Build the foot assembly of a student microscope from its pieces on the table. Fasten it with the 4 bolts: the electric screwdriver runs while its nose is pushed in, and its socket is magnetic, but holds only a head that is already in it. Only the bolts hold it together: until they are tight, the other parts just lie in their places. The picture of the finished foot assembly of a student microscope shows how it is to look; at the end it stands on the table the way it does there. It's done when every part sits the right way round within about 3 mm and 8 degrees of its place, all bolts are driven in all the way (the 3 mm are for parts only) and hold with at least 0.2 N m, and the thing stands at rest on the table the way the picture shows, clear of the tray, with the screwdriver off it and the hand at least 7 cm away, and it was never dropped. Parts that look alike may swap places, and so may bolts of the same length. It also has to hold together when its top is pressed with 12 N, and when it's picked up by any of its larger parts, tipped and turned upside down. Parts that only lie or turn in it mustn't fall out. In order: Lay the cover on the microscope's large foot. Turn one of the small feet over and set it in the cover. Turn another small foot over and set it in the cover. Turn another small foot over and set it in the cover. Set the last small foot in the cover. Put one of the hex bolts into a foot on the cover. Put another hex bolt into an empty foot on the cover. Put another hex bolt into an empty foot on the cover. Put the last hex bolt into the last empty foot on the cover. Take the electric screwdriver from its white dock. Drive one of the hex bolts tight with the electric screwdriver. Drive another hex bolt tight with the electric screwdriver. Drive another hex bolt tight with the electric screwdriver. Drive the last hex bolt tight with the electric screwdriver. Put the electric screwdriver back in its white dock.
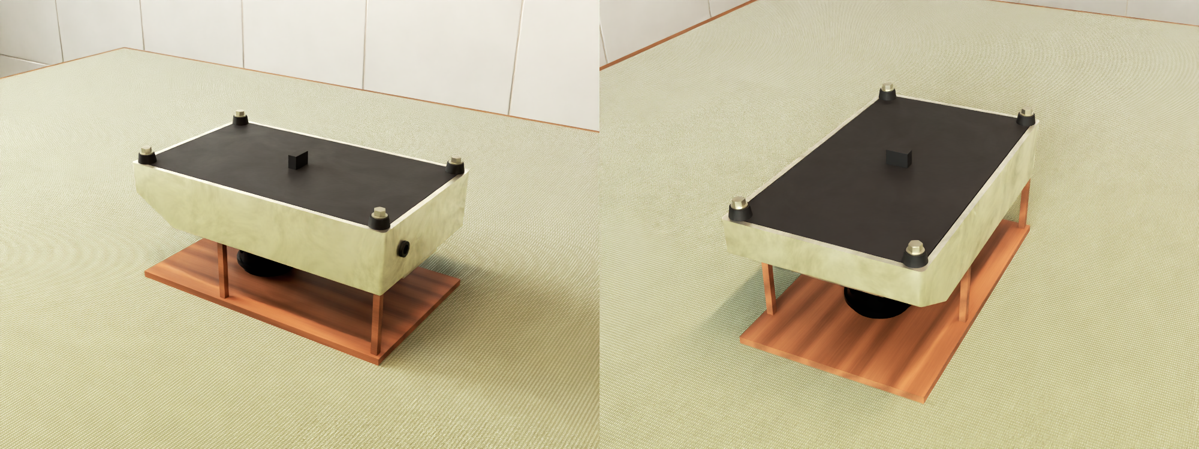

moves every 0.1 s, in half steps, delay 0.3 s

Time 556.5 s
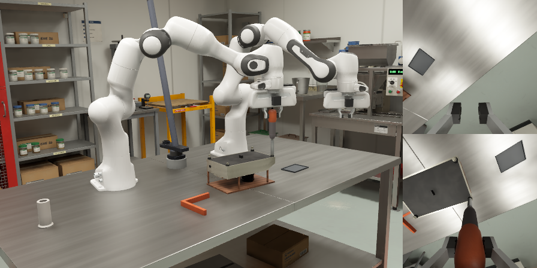C511 R572567656501600500597500522034e455488650 L665578703500600500600500492024e568479755

hold
hold
Re501500509
hold
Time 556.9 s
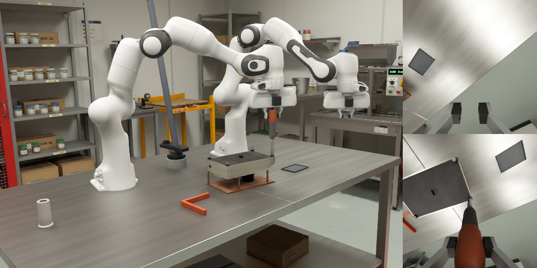C511 R572568656500600500597500522034e455488650 L665578703500600500600500492024e568479755

hold
hold
R499512498500500500500
hold
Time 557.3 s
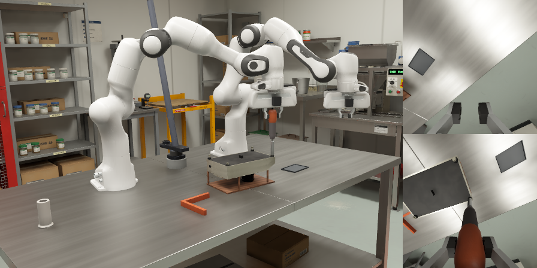C511 R572568656500600500597500523034e455488651 L665578703500600500600500492024e568479755

R499514498
hold
hold
hold
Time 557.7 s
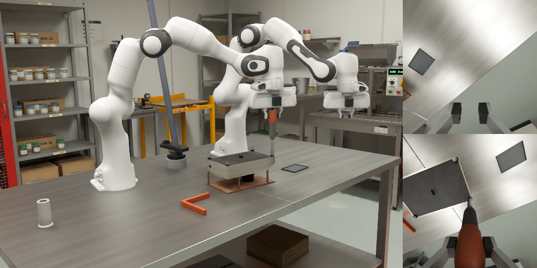C511 R572568656500600500597500523034e455488651 L665578703500600500600500492024e568479755

R499514498
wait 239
R498510501
R498506501
R497496500
R499488498
R497478500
R498462504
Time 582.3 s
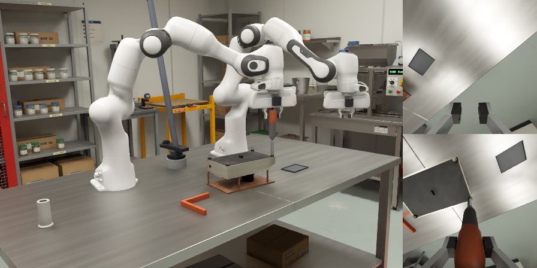C511 R572568657500600500597500523034e455488651 L665578703500600500600500492024e568479755

R492452513
R484456526500504500500
R475462545500506500500
R465466562500506500500
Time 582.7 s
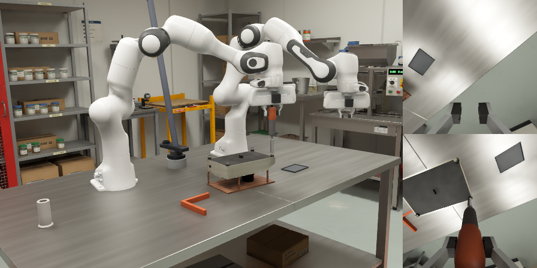C511 R571564657501600500597499523034e454487651 L665578703500600500600500492024e568479755

R456480573500508500500
R453490578500510500500
R454504573500510503500
R458512565500506503500
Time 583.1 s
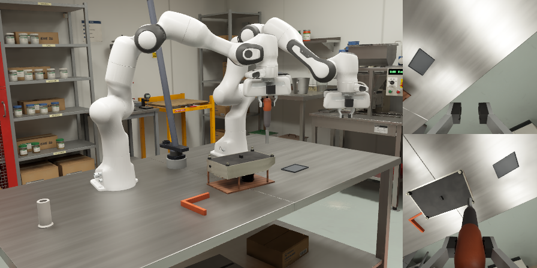C511 R566556665500600500598500519034e448483655 L665578703500600500600500492024e568479755

R471514545500504500500
R482510530
R490506514501502502500
hold
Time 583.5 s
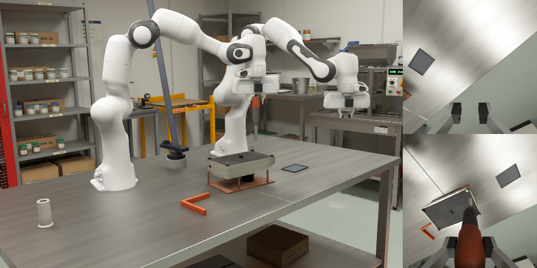C511 R556556680500600499599500513034e441480659 L665578703500600500600500492024e568479755

hold
hold
hold
hold
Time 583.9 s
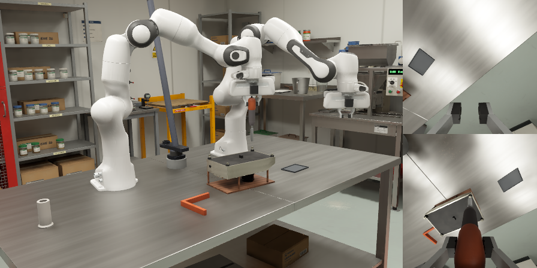C511 R554558684500600500599500511034e440479660 L665578703500600500600500492024e568479755

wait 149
R500500500
R500506500
R502514499
R500522497
R500524497
R500518500
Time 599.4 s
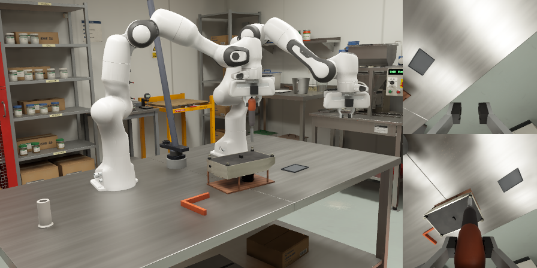C511 R554559684500600500599500511034e440479660 L665578703500600500600500492024e568479755

R501510502
R500504500
hold
R502500499
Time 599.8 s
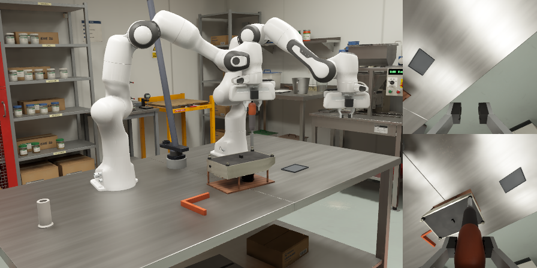C511 R554564684500600500599500511034e441480660 L665578703500600500600500492024e568479755

hold
hold
hold
hold
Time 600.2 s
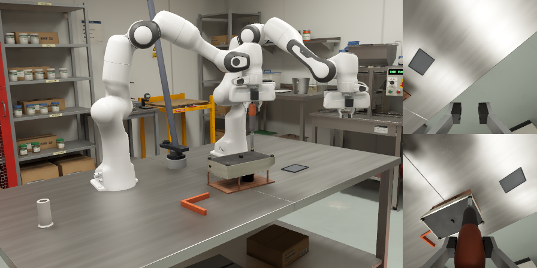C511 R554564684500600500599500511034e442480660 L665578703500600500600500492024e568479755

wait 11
R497500500
hold
R500500500
R502502499
R502504499
hold
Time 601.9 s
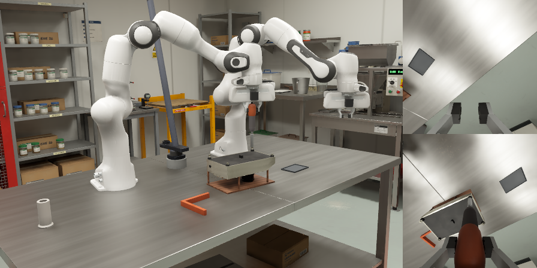C511 R554565684500600500599500511034e441480660 L665578703500600500600500492024e568479755

R500500500
R501500502
hold
hold
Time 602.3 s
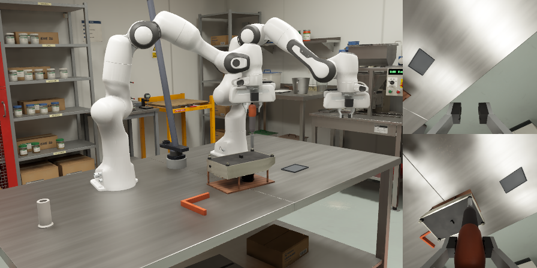C511 R554565684500600500599500511034e442480659 L665578703500600500600500492024e568479755

R500498500
hold
hold
hold
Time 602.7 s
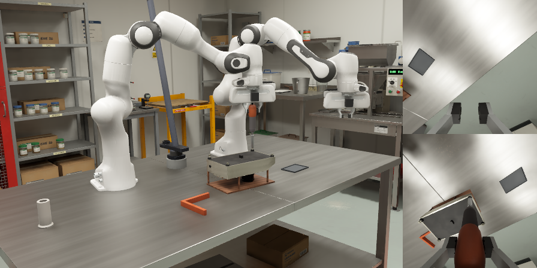C511 R554565684500600500599500511034e442480659 L665578703500600500600500492024e568479755

hold
R500500500
R500504500
R500508500
R500512500
hold
R500510500
hold
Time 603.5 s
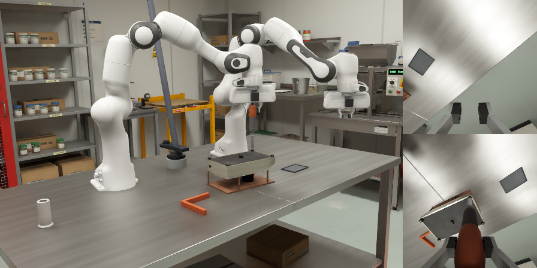C511 R554566684500600500599500511034e442480659 L665578703500600500600500492024e568479755

R499512498
hold
hold
R500512500
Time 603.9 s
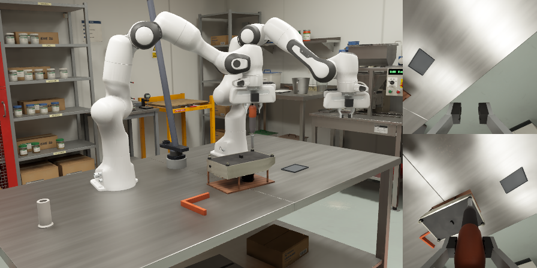C511 R555566684500600500599500511034e443480659 L665578703500600500600500492024e568479755

R500512500499500498500
hold
R499512498
hold
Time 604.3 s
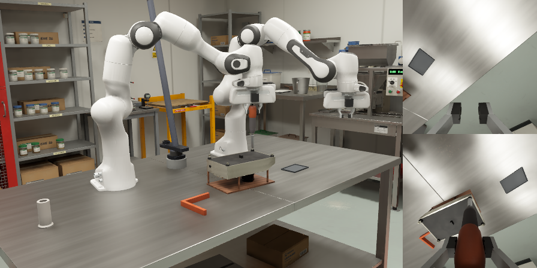C511 R555566684500600500599500511034e443480659 L665578703500600500600500492024e568479755

hold
hold
R500512500
hold
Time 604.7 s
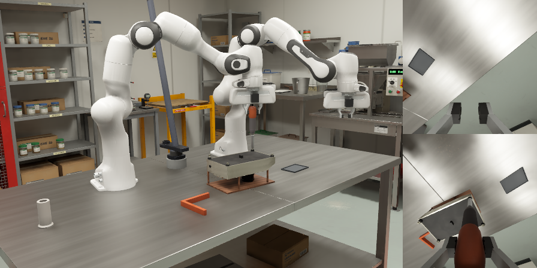C511 R555567684500600500599500511034e443480659 L665578703500600500600500492024e568479755

hold
hold
hold
R499510498
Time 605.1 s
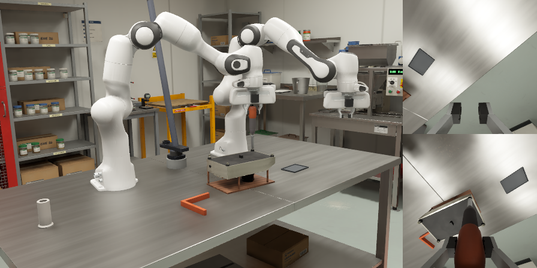C511 R555567684500600500599500511034e443480659 L665578703500600500600500492024e568479755

hold
hold
hold
R500510500
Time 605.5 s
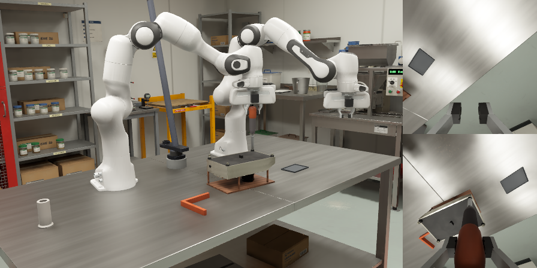C511 R555567684500600500599500511034e443480659 L665578703500600500600500492024e568479755

R500512500
hold
R499512498
hold
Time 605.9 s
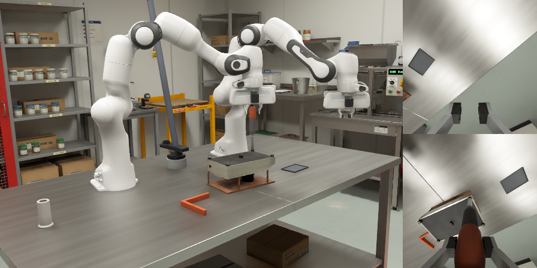C511 R555567684500600500599500511034e443480659 L665578703500600500600500492024e568479755

R499512498
hold
hold
R500512500
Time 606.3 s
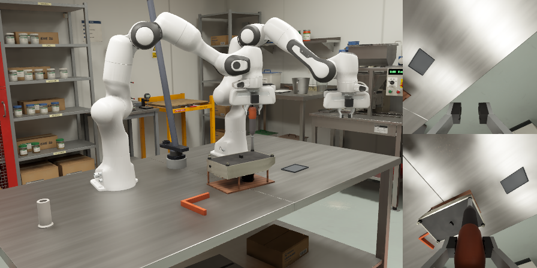C511 R554568684500600500599500511034e443480659 L665578703500600500600500492024e568479755

hold
R499512498
hold
hold
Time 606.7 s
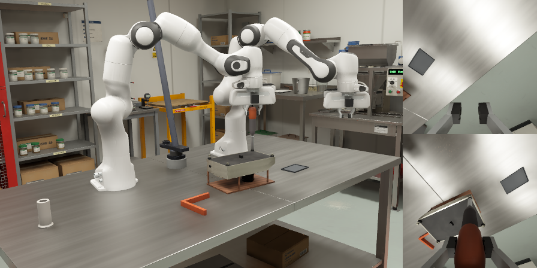C511 R554568684500600500599500511034e443481659 L665578703500600500600500492024e568479755

hold
hold
hold
hold
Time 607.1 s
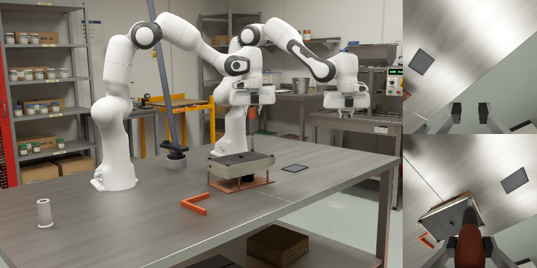C511 R554568684500600500599500512034e443480659 L665578703500600500600500492024e568479755

hold
hold
hold
hold
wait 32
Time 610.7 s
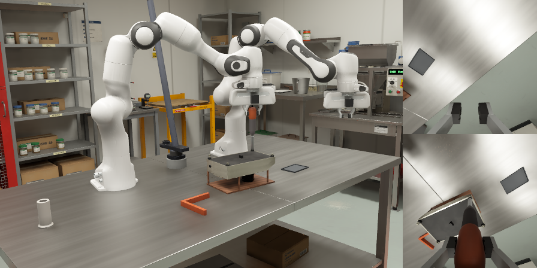C511 R554568684500600500599500511034e443480659 L665578703500600500600500492024e568479755

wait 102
R499508498
R500500500
R500490500
R500480500
R496468498
R490456493
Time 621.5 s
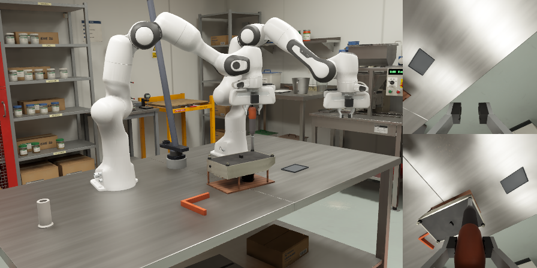C511 R554568684500600500599500511034e443480659 L665578703500600500600500492024e568479755

R477458485
R460464475500498500500
R440468464
R424476456500496500500
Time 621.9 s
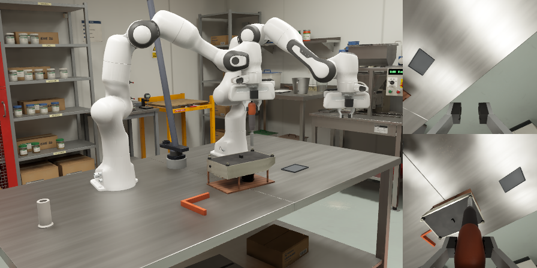C511 R553562684501600500599499511034e440479660 L665578703500600500600500492024e568479755

R417482449
R414490448500496503500
R411496448500496503500
R411502448500496503500
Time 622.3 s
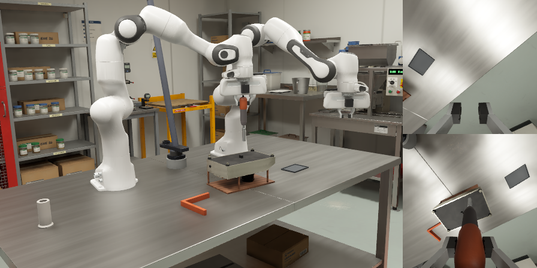C511 R542556676501600500599499513034e426474662 L665578703500600500600500492024e568479755

R413506447501496502500e420502508
R418510451
R426510455498498501500
R440508464498498501500
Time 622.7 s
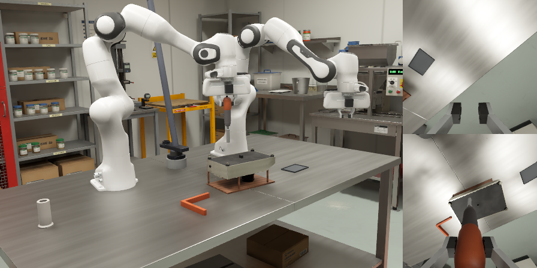C511 R523555665501600500599499516034e407472665 L665578703500600500600500492024e568479755

R460506475
R478504484
R491500491
hold
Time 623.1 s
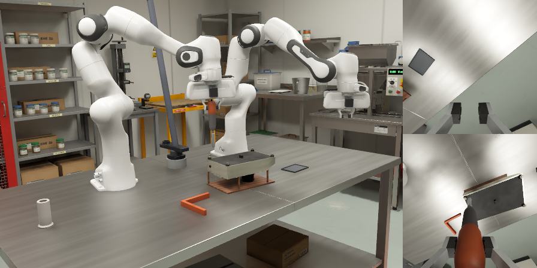C511 R508557656501600500598499519034e392474667 L665578703500600500600500492024e568479755

hold
hold
hold
L500500500
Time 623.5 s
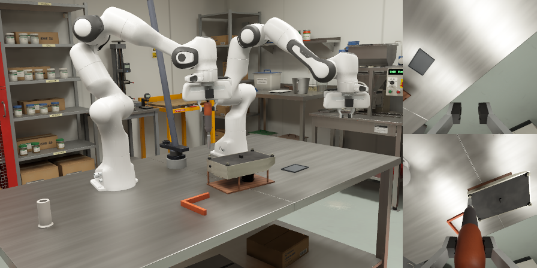C511 R505558653501600500598499519034e390474667 L665578703500600500600500492024e568479755

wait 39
R500500500
R500506500
R500514500
R500520500
R501520502
R501516502
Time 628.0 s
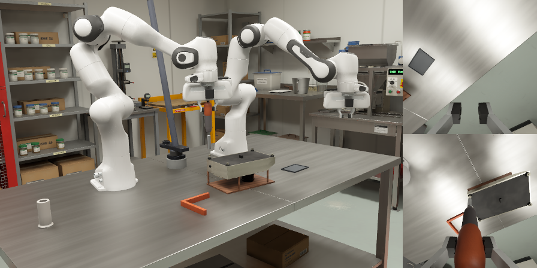C511 R505559653501600500598499519034e390474667 L665578703500600500600500492024e568479755

R502510499
R499506498
hold
hold
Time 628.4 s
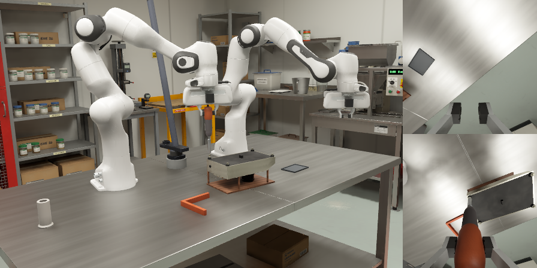C511 R505562654501600500598499518034e392474667 L664578703500600500600500492024e568479755

hold
hold
hold
hold
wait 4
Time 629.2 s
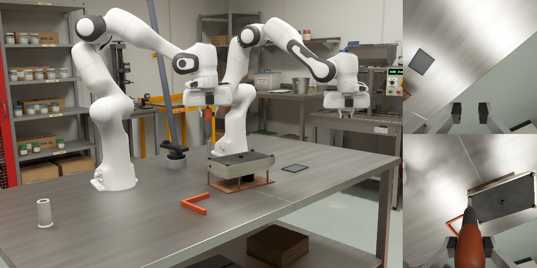C511 R505564653501600500598499519034e392474667 L665578703500600500600500492024e568479755

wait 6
R500500500
hold
R500502500
hold
R500502500
R502502499
R500502500
R497500500
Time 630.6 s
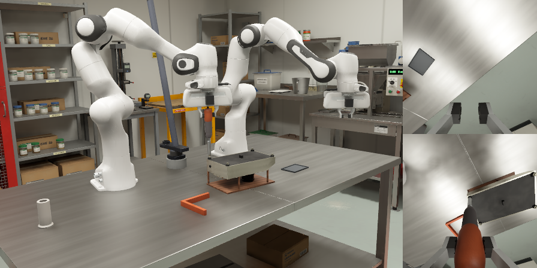C511 R505564653501600500598499519034e393474667 L664578703500600500600500492024e568479755

R496498498
R496500498
R497500500
hold
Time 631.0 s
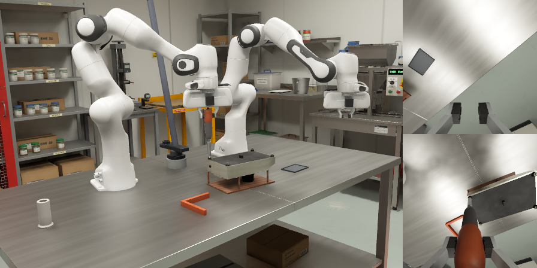C511 R505565653501600500598499519034e393474667 L664578703500600500600500492024e568479755

hold
R500498500500498503500
hold
hold
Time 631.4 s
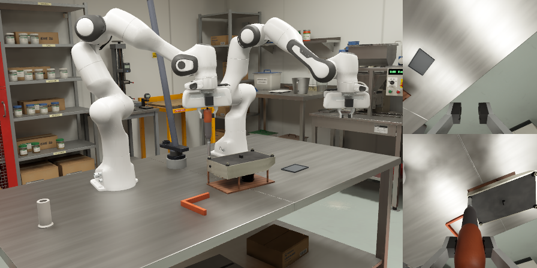C511 R505565653501600500598499518034e392474667 L665578703500600500600500492024e568479755

hold
hold
R498500501
R498504501
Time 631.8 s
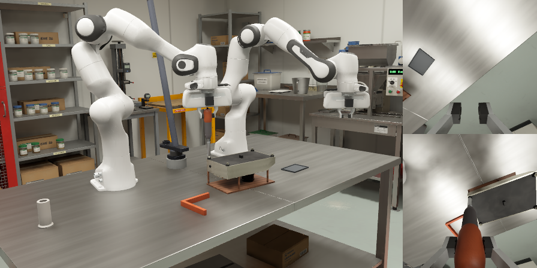C511 R505565653501600500598499519034e393474667 L664578703500600500600500492024e568479755

R500508500
R499508498
R497508500
R497508500
hold
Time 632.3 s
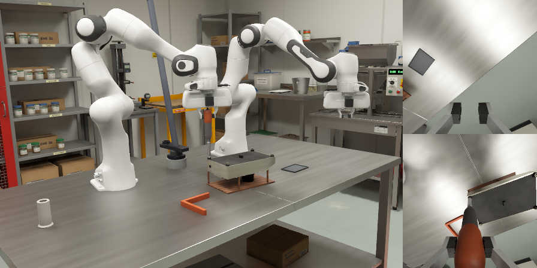C511 R505566653501600500598499519034e393474667 L665578703500600500600500492024e568479755

R497510500
hold
hold
R499508498
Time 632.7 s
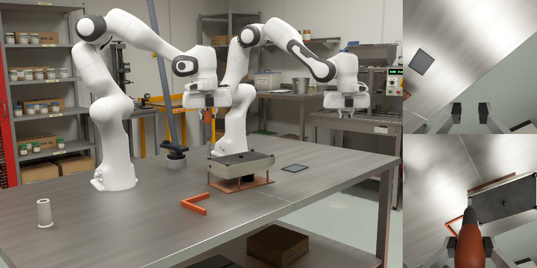C511 R505566653501600500598499519034e393474666 L664578703500600500600500492024e568479755

R499510498
hold
hold
R497510500
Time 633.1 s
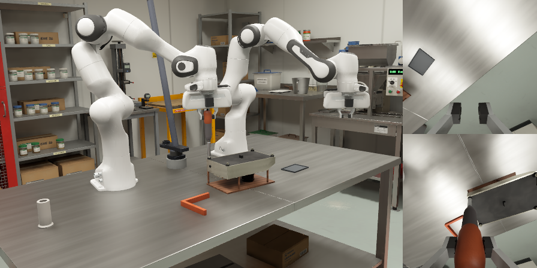C511 R505566653501600500598499519034e393474666 L664578703500600500600500492024e568479755

hold
hold
hold
R497510500
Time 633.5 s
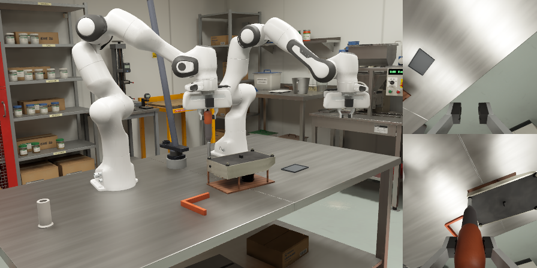C511 R505567653501600500598499519034e393474666 L664578703500600500600500492024e568479755

hold
hold
hold
hold
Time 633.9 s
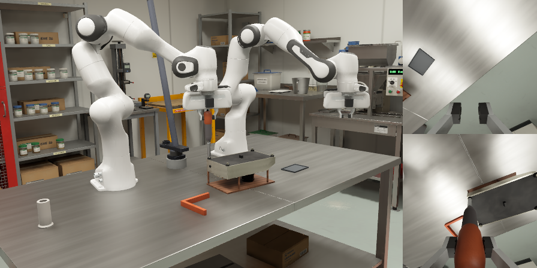C511 R505567653501600500598499519034e393474666 L664578703500600500600500492024e568479755

Re506502525
hold
hold
R497508500
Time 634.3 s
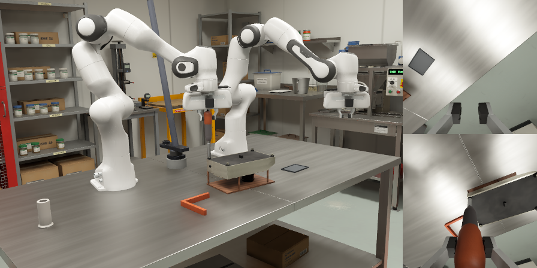C511 R505567653501600500598499519034e393474666 L664578703500600500600500492024e568479755

R497510500
hold
hold
R497510500
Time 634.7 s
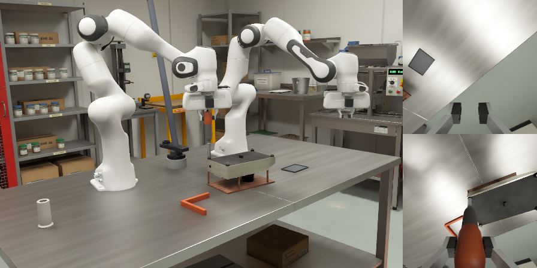C511 R505567653501600500598499520034e394474670 L665578703500600500600500492024e568479755

hold
hold
hold
R497510500
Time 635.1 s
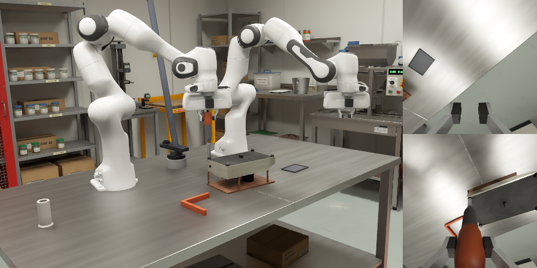C511 R505568653501600500598499520034e394474670 L664578703500600500600500492024e568479755

hold
R497510500
hold
hold
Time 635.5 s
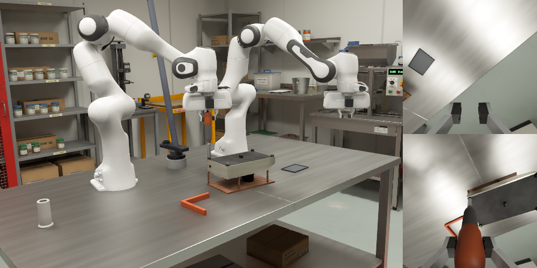C511 R505568653501600500598499520034e394474669 L664578703500600500600500492024e568479755

hold
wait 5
Re506502515
hold
hold
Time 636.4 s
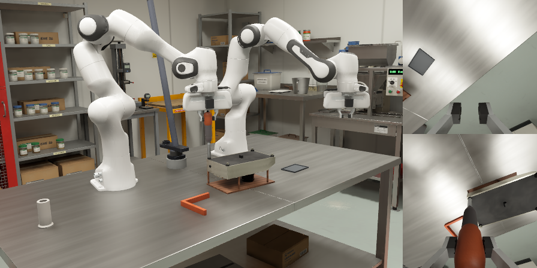C511 R505568653501600500598499520034e394474670 L664578703500600500600500492024e568479755

hold
hold
hold
hold
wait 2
